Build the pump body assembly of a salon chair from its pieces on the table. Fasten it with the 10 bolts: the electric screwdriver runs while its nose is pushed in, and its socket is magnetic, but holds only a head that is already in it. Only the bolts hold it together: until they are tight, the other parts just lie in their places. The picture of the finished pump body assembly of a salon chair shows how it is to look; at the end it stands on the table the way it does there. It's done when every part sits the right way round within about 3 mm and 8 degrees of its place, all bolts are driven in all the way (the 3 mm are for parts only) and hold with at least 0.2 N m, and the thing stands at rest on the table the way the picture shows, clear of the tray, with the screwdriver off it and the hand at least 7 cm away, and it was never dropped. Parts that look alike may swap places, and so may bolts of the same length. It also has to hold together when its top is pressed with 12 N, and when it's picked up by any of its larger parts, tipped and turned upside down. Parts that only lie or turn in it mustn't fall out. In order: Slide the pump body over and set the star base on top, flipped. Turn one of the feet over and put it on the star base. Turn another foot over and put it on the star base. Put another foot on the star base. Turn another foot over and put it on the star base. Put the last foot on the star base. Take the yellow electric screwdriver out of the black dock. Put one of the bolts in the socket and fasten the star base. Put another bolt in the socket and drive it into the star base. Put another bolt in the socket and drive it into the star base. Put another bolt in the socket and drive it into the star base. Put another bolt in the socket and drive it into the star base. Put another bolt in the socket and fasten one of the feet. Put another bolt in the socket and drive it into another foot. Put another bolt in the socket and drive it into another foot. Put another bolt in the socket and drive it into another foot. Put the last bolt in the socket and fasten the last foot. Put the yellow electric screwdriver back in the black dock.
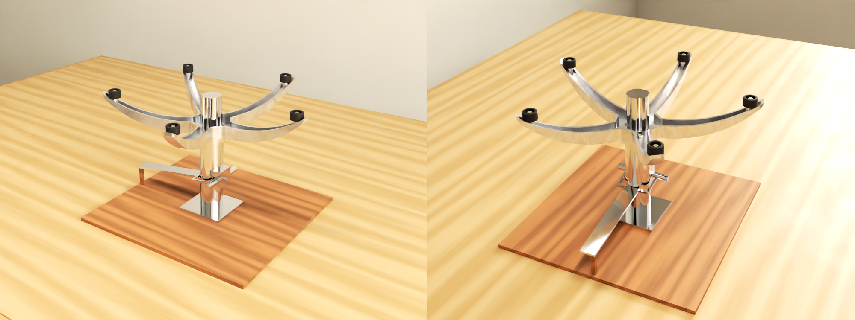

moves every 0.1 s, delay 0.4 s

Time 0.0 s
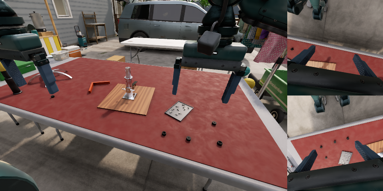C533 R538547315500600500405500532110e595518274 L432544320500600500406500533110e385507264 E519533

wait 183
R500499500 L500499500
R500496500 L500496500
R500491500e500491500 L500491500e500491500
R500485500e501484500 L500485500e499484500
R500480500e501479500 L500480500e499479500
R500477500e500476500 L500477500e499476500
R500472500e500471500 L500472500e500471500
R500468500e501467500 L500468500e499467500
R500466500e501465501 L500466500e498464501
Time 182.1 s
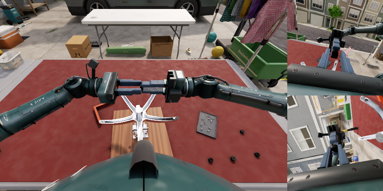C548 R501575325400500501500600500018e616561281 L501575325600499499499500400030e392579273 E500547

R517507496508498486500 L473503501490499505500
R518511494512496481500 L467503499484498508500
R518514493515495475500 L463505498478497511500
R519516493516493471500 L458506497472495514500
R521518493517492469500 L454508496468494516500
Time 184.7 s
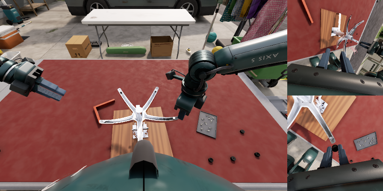C548 R539601313500600500558500582018e602512291 L431584323571571500571429499030e370545251 E500547

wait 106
R499501500
R498502501
R496502502
R493503503
R491505503
R490506503
R492507503
R495507502500499500500
R497507500
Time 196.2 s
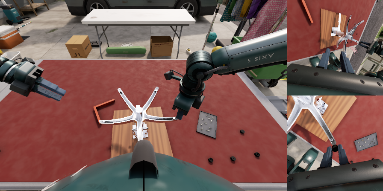C548 R537602314500600500558500582018e600512292 L431584323571571500571429499030e370545251 E500547

R499506499
R500505499
R500503500
R500502500
hold
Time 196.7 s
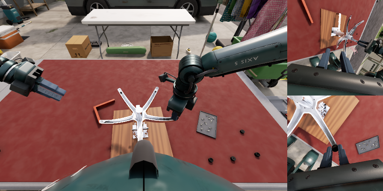C548 R533605315500600500557500582018e597514295 L431584323571571500571429499030e370545251 E500547

R500501500500500500515
R500500500500500500509
hold
hold
hold
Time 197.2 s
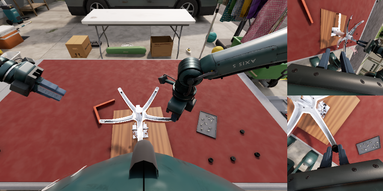C548 R533607315500600500557500582018e596515296 L431584323571571500571429499030e370545251 E500547

hold
R500499500500500500505
R500496500
R501494500
R503492500
R507493498
R513495496500498500500
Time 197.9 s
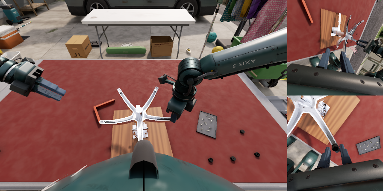C548 R533607315500600500557500582028e596515296 L431584323571571500571429499030e370545251 E500547

R520501494500497500500
R527508493500496500500e528514485
R534515490499495500500e537528480
R540520487499495500500e542535474
R543523485500495500500e542535467
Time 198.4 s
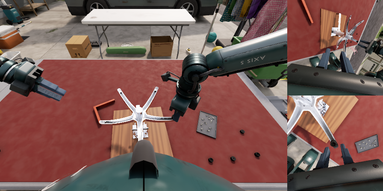C548 R536603314500600500556500583032e600514293 L431584323571571500571429499030e370545251 E500547

R543523484500494500500e538532462
R544523485500494500500 Le500498501
R543523486500494500500e528525458
R542523486500494499500
R544524486500494499500 L500501500499500500500
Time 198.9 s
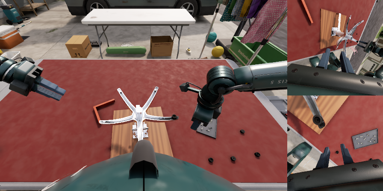C548 R554611308500600500549500587032e618526281 L431583323571571500571429499030e370545251 E500547

R543522488501494500500e516516457 L500500500
R545523487500494500500
R544523487500495499500
R540523485500495499500
R534523486500495500500
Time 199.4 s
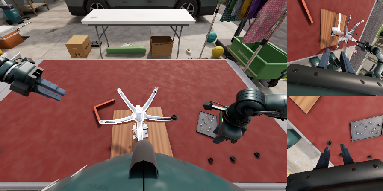C548 R577624300500600500539500592032e632539259 L431584323571571499571429499030e370545251 E500547

R527521490500496500500
R520519494
R513517496500498500500
R507513498
R502509499
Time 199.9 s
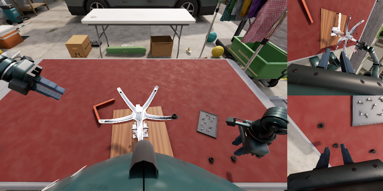C548 R598634293500600500530500595032e637542240 L431582323571571499571429499030e370545251 E500547

R500505500
hold
R500500500
hold
hold
